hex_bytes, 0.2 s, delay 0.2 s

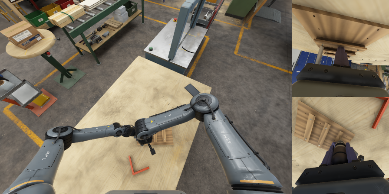R -3 764 36, 1 100 1, -75 1 -66, 35. L 2 884 89, 67 74 2, -3 -1 100, 0. Base. Head 0 64. Camera 932, 0 90 44, 100 0 0

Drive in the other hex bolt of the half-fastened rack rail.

7FD7FF80D800800800BAC800800800800800800FFF800800800800800
